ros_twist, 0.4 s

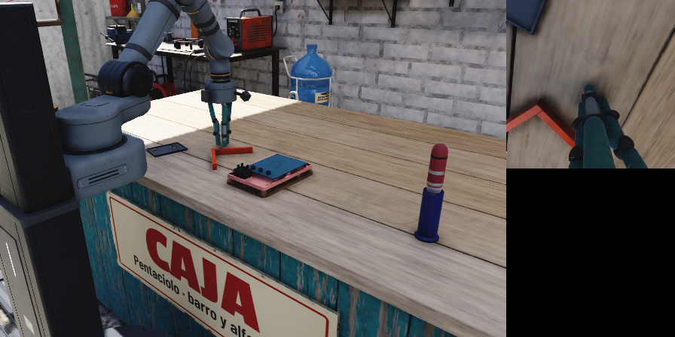R 555 105 779, 0 0 -100, 49 87 0, 19. Base. Camera -362 -892 1242, 67 63 -38, 68 -73 -2

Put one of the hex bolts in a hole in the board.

twist: {linear: {x: -0.003, y: -0.002, z: 0.000}, angular: {x: 0.00, y: 0.00, z: 0.00}}
gripper: {position: 0.019}
cmd_vel: {linear: {x: 0.000, y: 0.000}, angular: {z: 0.000}}
